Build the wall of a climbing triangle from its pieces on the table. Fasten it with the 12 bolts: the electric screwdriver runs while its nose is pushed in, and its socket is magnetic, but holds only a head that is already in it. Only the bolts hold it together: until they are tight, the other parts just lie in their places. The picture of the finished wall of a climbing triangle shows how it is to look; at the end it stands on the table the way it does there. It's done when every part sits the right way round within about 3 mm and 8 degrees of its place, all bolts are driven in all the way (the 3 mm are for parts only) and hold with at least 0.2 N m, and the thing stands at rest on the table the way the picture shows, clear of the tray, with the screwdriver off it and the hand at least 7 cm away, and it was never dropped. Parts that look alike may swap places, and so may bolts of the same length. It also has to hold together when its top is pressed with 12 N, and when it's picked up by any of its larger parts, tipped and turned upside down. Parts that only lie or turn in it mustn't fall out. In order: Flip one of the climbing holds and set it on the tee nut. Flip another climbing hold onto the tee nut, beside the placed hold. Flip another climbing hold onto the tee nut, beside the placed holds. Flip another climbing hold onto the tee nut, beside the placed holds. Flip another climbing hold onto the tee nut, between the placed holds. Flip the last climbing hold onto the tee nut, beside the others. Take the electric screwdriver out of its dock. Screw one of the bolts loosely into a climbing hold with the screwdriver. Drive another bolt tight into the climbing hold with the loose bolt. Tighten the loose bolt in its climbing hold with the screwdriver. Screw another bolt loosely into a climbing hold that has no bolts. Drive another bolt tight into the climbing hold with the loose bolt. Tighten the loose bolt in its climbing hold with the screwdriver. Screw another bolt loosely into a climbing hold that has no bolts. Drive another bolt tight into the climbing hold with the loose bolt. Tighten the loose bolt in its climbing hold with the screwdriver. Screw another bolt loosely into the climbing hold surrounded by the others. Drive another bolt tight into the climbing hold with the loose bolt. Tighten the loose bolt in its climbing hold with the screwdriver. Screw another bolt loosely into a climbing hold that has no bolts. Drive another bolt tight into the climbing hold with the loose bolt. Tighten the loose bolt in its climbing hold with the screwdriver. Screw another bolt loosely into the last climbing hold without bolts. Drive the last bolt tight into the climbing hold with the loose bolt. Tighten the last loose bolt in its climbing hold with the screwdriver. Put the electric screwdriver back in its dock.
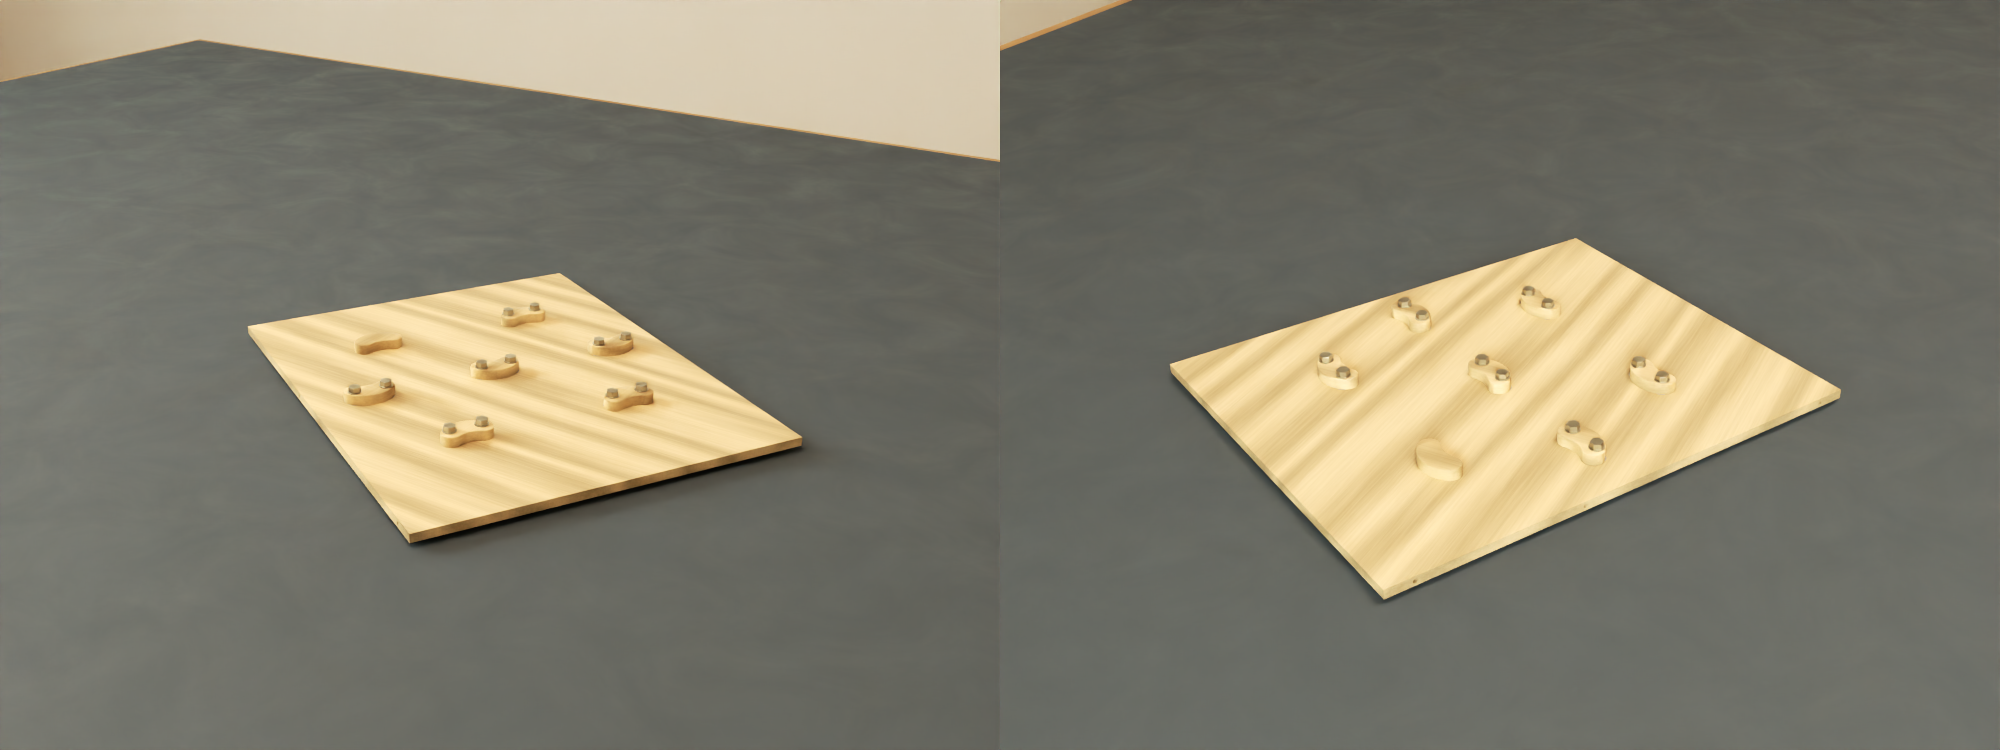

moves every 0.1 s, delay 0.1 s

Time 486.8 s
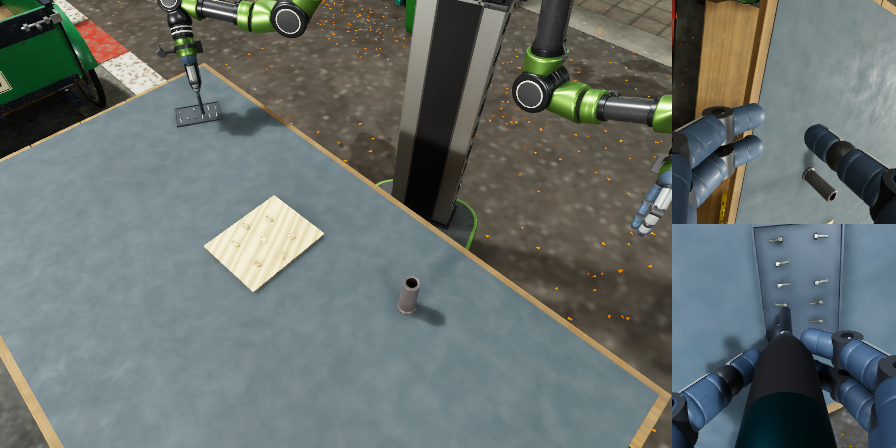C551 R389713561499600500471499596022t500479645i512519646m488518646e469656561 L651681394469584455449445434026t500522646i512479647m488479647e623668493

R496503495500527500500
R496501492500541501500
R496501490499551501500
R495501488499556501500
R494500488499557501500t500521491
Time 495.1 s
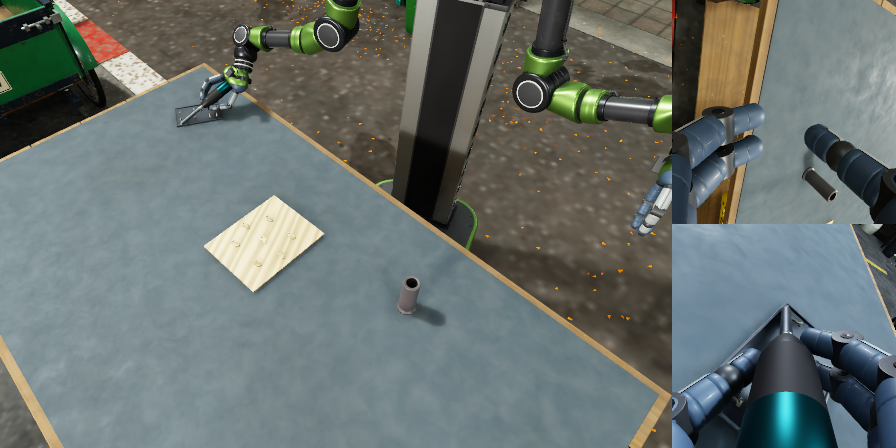C551 R396731564421542455438447558022t500480645i512519646m488518646e499667560 L651681394468584455449445434026t500522646i512479647m488479647e623668493

R499499500459522475500
R499499499458522475500
R500499499458522475500
R500499499458522475500
R500499500458522475500
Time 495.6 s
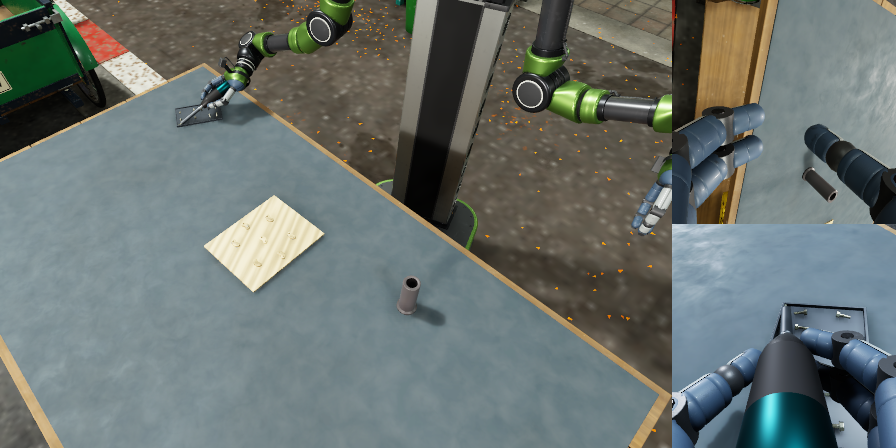C551 R396731564421542455453507588022t500480645i512519646m488518646e494665565 L651681394468584455449445434026t500522646i512479647m488479647e623668493

R499499500458523475500
R500499500460521476500
R501499500467518480500
R502499500477512486500
R503499501492504495500
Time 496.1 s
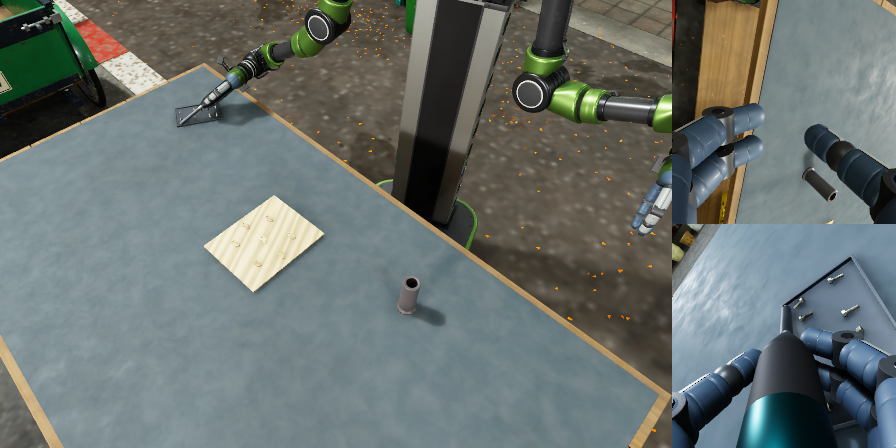C551 R396731564421542455488561578022t500480645i512519646m488518646e493665566 L651681394468584455449445434026t500522646i512479647m488479647e623668493

R503499501506496503500
R503500501521489512500t500520492
R502500500530484518500
R501500500534482520500
R500500499533482519500
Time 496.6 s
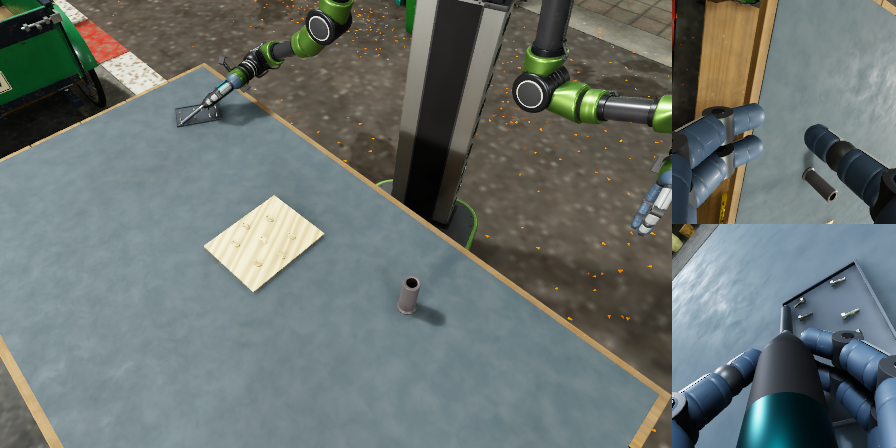C551 R397731564421542455477547585022t500480645i512519646m488518646e494665566 L651681394468584455449445434026t500522646i512479647m488479647e623668493

R499499499532482518500
R499499500531482518500
R499500500534481519500
R500500501537479521500
R501500501540478523500
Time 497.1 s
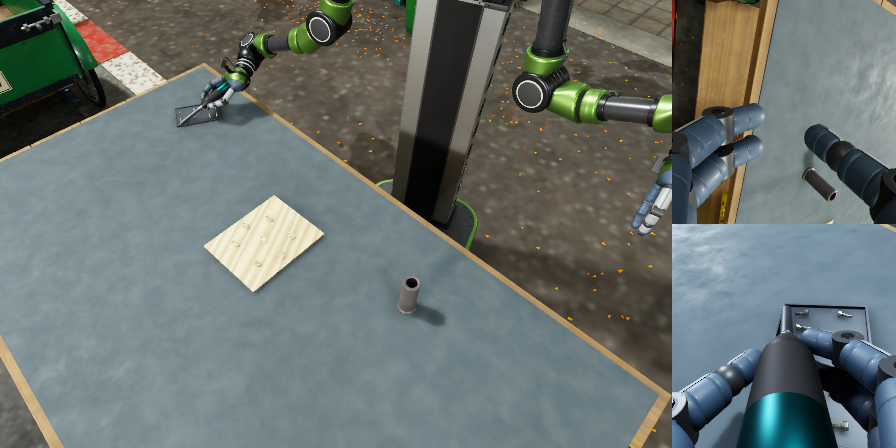C551 R396731564421541455449498586022t500480645i512519646m488518646e494665565 L651681394469584455449445434026t500522646i512479647m488479647e623668493

R501499501541477524500
R501499501541477524500
R501499501538479522500
R501497502530484517500
R501496502521489511500
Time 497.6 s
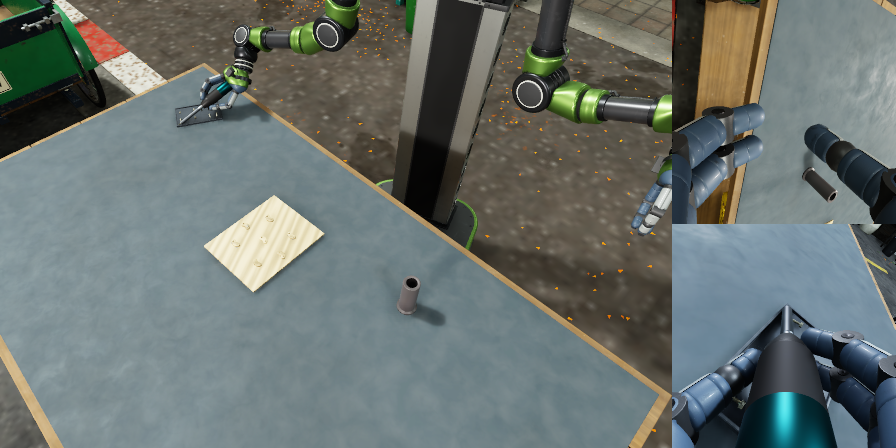C551 R396731564421541454439441552022t500480645i512519646m488518646e499667560 L651681394469584455449445434026t500522646i512479647m488479647e623668493

R502494503
R502492503
R503489501502500500500
R503486498501503497500
R504480492500507491500
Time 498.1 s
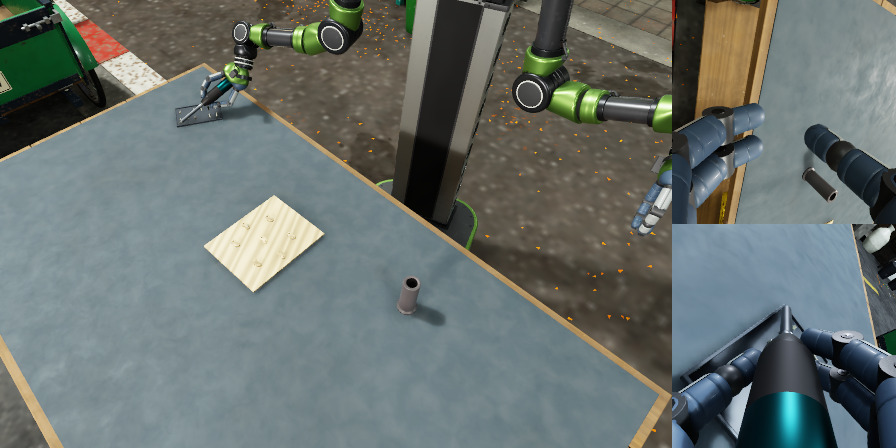C551 R397729564422542455440431539022t500480645i512519646m488518646e502668558 L651681394469584455449445434026t500522646i512479647m488479647e623668493

R504475486500512485500
R503471478500517479500
R501469471500521474500
R497469468500524470500
R493469467500526468500
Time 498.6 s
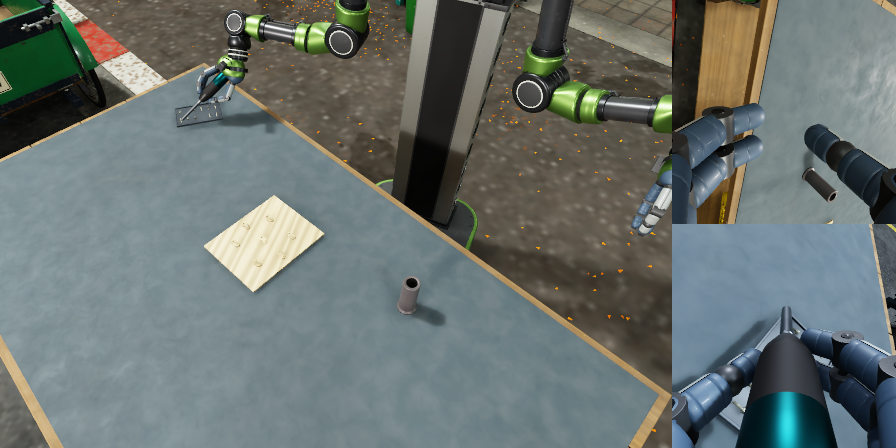C551 R398720557427561469434446551022t500480645i512519646m488518646e507669554 L651681394469584455449445434026t500522646i512479647m488479647e623668493

R489471468500527466500
R485472469500529465500
R481474470500530463500
R477475471500531461500
R475477473500532461500
